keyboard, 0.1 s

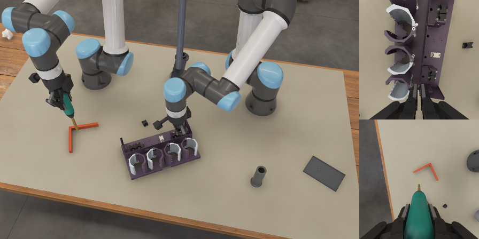R -409 916 746, 2 100 0, 27 -1 96, 36. L -1 1110 752, 4 100 7, -43 -4 90, 5. Camera 2011, 0 81 59, 100 0 0

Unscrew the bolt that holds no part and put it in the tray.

R> x9 L> d23 f2 s5 i1 q1 l1 x4
